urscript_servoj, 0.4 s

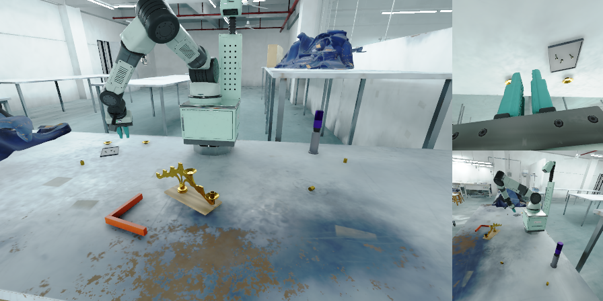R joints 4 62 -52 121 35 28 79, 177 -365 115, -46 -24 -85, 46 -89 0, 16. Camera 1032 231 401, -92 -14 -36, -15 99 0
servoj([0.0641, 1.0896, -0.9107, 2.1176, 0.6027, 0.4952, 1.3836])
rq_move(212)

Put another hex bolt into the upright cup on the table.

servoj([0.2541, 1.2723, -0.9229, 1.9106, 0.5960, 0.5375, 1.4046])
